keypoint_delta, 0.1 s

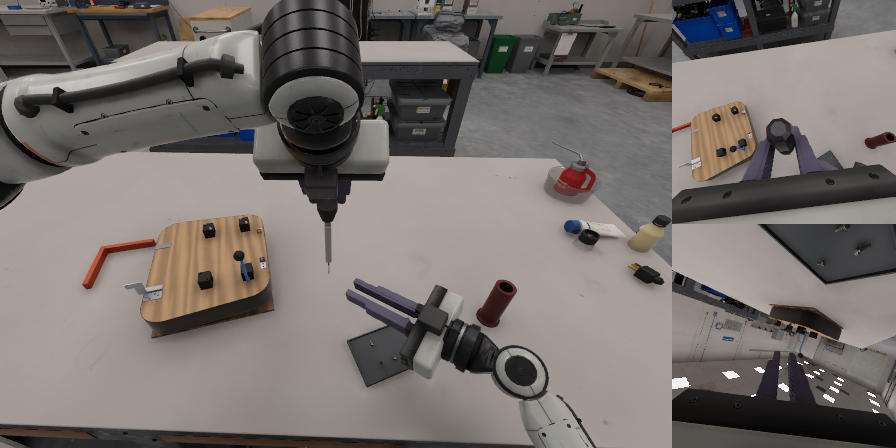R 38 442 324, -79 12 60, -57 19 -80, 15. L -13 256 363, 1 80 60, 100 0 -1, 31. Base. Camera 593, 0 66 76, 100 0 0

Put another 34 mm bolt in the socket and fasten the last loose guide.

R514491497500531494511549495 L481461503490500500510500500 B500500500
